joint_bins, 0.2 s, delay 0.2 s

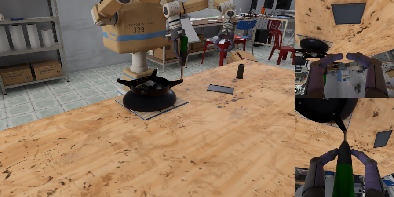R joints 120 3 -112 75 -67 17 59, 518 -86 243, 31 8 -95, -26 97 0, 26, tips 0 -22 146, 0 21 146. L joints 115 50 -119 92 -37 24 -6, 519 243 222, 32 -56 -76, 87 50 0, 5, tips 0 11 130, 0 -11 130. Torso joints 463. Base. Camera 1287 -881 542, -72 54 -43, 60 80 0

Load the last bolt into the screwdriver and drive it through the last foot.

128 128 128 128 128 128 128 24 128 128 128 128 128 128 128 128 128 128 128 128 128 11 128 128 128 128 128 128 128 128 128 128
